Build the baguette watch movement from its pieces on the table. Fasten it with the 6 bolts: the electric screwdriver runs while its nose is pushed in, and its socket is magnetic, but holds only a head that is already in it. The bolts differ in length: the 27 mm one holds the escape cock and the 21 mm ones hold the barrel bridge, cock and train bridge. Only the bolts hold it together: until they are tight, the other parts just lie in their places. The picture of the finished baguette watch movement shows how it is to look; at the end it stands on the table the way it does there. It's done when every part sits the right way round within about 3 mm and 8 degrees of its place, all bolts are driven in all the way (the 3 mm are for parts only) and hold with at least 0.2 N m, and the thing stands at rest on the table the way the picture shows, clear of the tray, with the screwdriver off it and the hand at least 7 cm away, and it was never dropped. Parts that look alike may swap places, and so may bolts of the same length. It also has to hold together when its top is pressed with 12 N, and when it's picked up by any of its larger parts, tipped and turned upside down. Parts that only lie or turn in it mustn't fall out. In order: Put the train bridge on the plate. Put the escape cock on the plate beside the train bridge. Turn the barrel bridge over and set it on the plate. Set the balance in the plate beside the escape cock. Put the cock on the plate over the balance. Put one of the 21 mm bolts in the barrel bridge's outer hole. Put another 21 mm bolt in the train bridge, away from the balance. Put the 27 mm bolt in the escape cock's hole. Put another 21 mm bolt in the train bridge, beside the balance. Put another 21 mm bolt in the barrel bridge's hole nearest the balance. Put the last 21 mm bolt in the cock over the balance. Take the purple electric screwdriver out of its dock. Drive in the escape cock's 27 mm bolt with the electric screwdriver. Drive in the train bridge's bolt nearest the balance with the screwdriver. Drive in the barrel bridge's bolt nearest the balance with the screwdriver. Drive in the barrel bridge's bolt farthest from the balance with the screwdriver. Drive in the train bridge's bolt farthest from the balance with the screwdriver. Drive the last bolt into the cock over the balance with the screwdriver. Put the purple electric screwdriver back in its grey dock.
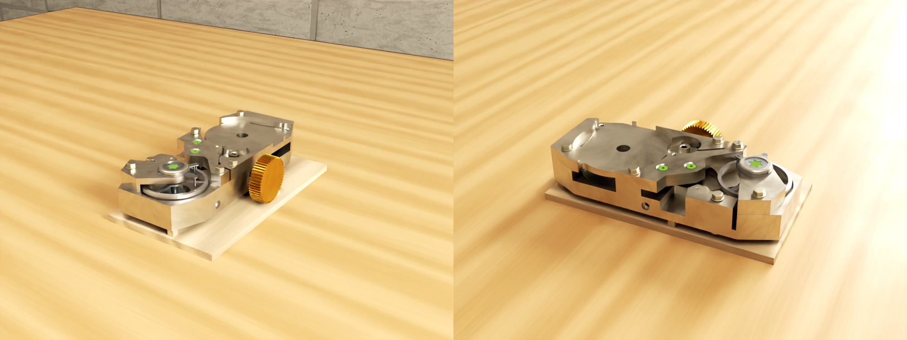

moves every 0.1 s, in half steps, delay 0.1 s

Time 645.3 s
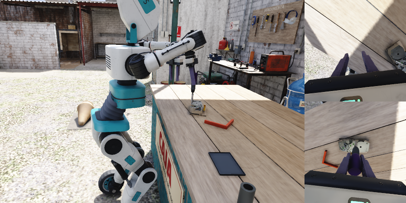C518 R571577583523597493533499594036e553505513 L544585644505600501576497435050e473521676

hold
hold
hold
hold
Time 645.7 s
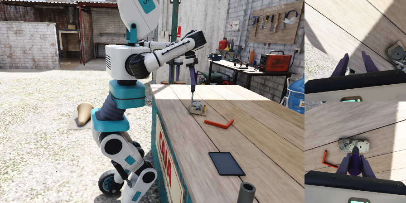C518 R571577583523597493533499594036e553505513 L544585644505600501576497435050e473521676

R500508500
R500510500
hold
R500508498
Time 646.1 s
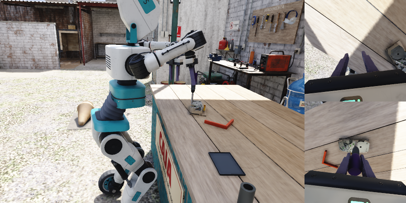C518 R571578583523597493533499594036e553506513 L544585644505600501576497435050e473521676

hold
R500508498
hold
R500510498
